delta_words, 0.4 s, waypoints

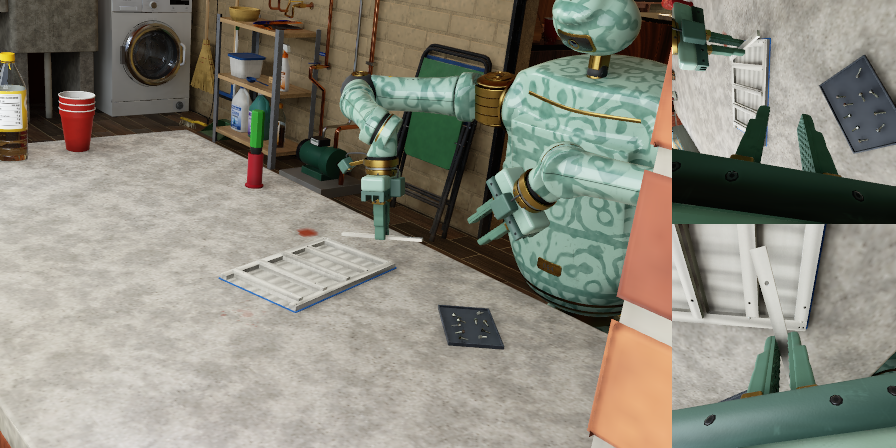R 143 578 1581, 11 99 -13, 38 8 92, 10. L 292 472 1354, -44 71 55, 44 71 -55, 31. Base. Camera 1415, 3 34 94, 100 -9 0

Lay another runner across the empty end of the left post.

R left 26 down 21 away 53 tipaway 8 cw 15 tipleft 5 close 10 L right 0
